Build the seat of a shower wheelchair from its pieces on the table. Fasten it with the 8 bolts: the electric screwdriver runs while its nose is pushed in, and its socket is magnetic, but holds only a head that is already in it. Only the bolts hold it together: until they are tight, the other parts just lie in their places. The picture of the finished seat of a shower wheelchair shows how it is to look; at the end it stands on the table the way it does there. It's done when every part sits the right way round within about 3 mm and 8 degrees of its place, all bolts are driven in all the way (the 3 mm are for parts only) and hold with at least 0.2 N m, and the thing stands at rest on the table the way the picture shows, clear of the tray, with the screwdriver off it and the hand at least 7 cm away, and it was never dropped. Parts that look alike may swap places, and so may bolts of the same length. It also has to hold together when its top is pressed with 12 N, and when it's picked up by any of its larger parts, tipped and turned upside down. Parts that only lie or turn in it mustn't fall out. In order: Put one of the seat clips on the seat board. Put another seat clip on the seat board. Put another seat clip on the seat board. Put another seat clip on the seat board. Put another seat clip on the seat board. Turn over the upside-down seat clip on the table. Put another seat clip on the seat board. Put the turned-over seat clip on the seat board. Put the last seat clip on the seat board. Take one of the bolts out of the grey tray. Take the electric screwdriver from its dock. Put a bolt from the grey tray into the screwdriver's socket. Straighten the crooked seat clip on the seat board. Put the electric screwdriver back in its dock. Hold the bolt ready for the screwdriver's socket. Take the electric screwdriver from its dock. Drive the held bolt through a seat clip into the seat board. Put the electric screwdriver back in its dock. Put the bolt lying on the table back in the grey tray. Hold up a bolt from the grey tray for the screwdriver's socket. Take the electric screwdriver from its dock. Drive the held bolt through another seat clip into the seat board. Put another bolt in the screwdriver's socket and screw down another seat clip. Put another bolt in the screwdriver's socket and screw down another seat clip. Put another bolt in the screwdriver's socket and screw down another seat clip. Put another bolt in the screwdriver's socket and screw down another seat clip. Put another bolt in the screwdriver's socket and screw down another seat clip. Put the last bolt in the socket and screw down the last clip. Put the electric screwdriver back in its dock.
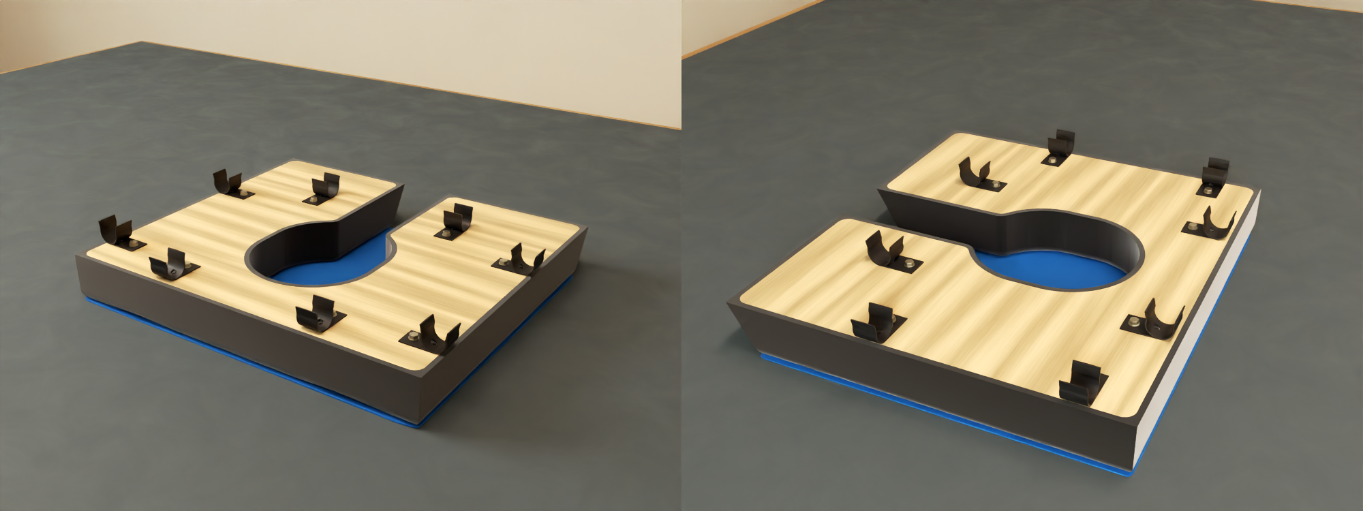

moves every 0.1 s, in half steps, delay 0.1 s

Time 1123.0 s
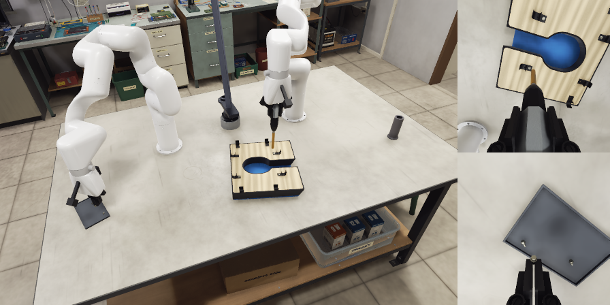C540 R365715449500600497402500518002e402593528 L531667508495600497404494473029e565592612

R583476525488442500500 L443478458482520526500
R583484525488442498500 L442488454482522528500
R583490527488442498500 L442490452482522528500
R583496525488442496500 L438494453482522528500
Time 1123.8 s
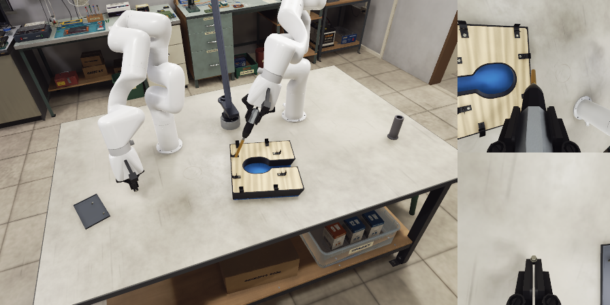C540 R400711460512598484420500439002e422591550 L507664491454588485411455508029e567591599

R591496529491442491500 L445506460488522529500
R589498528491442489500e503506537 L445512462490524531500
R589502528494442487500 L446522464490524529500
R587504526496442487500 L448532467493520523500
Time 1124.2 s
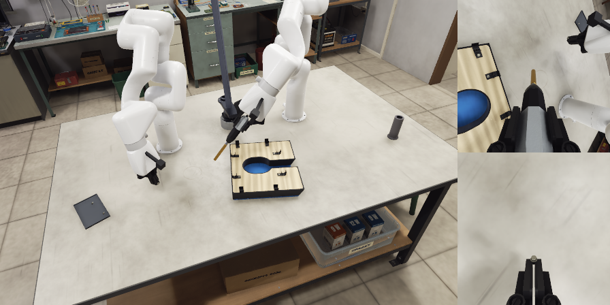C540 R418710466525596486451500413002e422592558 L496666483436576488424440526029e566591587

R589502526498442488500 L449534477496514518500
R591496529498442486500 L459530486
R585492530498444486500 L479520493497502504500
R579490527500448488500
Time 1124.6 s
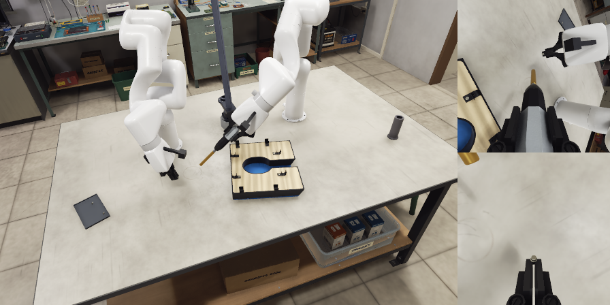C540 R438710472538592498495500400002e419592559 L488673479430570491431435532029e564593577

R564490519501458490500 L498502500
R545492512501472492500
R527494508501484494500
hold
